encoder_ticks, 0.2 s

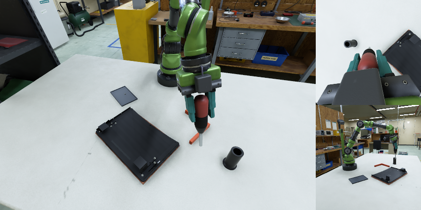R joints 27 24 -2 80 -6 69 -31, 483 -213 242, 36 1 -93, -33 -94 -13, 41. Camera 678 -441 542, -65 33 -69, 47 88 -2
2352,2316,2029,2955,1978,2829,1690,41

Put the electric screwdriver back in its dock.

2298,2356,2042,2874,1918,2890,1682,31
